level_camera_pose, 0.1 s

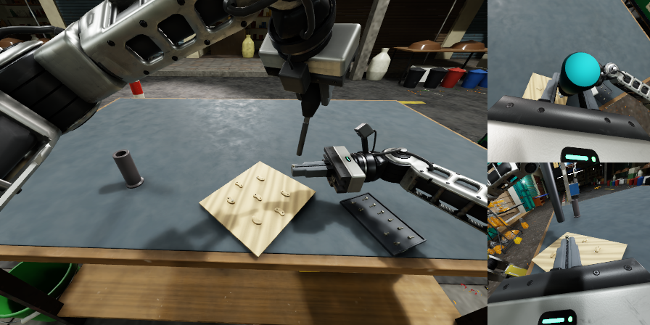R 123 272 327, -99 10 5, 5 0 100, 2. L 123 102 332, 43 71 55, 79 0 -61, 35. Base. Camera 375, 0 61 80, 100 0 0
R531568332401510505505500600002 L531526333543571555579500439035 B500500500

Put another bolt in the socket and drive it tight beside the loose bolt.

R531566332400507505505500600003 L531527333544571556579500439000
